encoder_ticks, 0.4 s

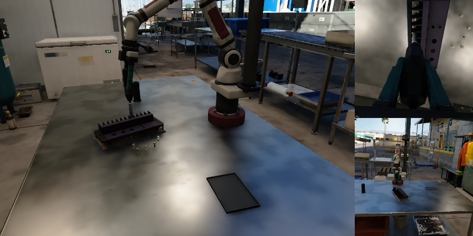R joints 6 21 99 -11 58 -36, 439 -28 206, 19 4 -98, -22 98 0, 33. Camera 518 965 480, -25 -88 -40, -96 29 -2
2111,2292,3170,1924,2705,1635,33

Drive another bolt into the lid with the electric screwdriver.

2109,2297,3173,1922,2698,1641,0
